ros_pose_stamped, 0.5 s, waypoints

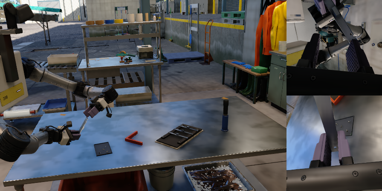R 402 12 187, 61 72 -34, 57 -69 -44, 16. L 468 62 291, -55 -70 -45, 69 -69 23, 50. Base. Camera 941 -1253 819, -12 94 -31, 99 11 -5
right_pose: {position: {x: 0.4015, y: 0.0118, z: 0.1874}, orientation: {x: -0.803, y: -0.156, z: -0.447, w: 0.361}}
right_gripper: {position: 0.0157}
left_pose: {position: {x: 0.4677, y: 0.0622, z: 0.2912}, orientation: {x: 0.806, y: 0.269, z: -0.440, w: 0.290}}
left_gripper: {position: 0.0496}
base: {forward: 0.0000, left: 0.0000, turn_left: 0.000}

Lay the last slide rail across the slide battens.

right_pose: {position: {x: 0.4155, y: 0.0056, z: 0.2031}, orientation: {x: -0.691, y: -0.214, z: -0.581, w: 0.374}}
right_gripper: {position: 0.0004}
left_pose: {position: {x: 0.4590, y: 0.0464, z: 0.2897}, orientation: {x: 0.745, y: 0.340, z: -0.520, w: 0.244}}
base: {forward: 0.0004, left: 0.0001, turn_left: 0.000}
